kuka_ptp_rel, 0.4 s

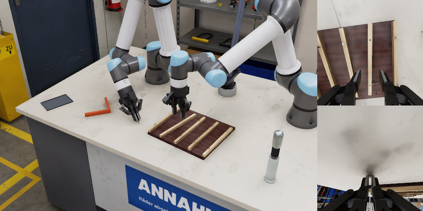R joints -19 12 144 157 53 -89, 482 -272 29, 20 57 -80, -94 34 0, 6. L joints 40 23 101 124 90 27, 427 -65 93, 0 0 -100, -22 -98 0, 42. Camera 1658 631 1026, -71 -46 -54, -54 84 -2

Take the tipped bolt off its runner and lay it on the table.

R: GRIP(20.6)
